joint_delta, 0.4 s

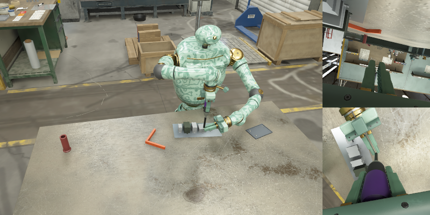R joints 121 26 -92 84 -115 120 -60, 550 -121 272, 0 0 -100, 98 -20 0, 37. L joints 68 18 -72 78 -63 41 -86, 550 -109 111, 2 -98 -21, 100 3 0, 7. Torso joints 227. Base. Camera 1588 -602 1090, -79 17 -59, 20 98 1

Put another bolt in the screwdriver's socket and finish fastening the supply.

R501501507514499506537484 L508529494526496503518501 B500500500
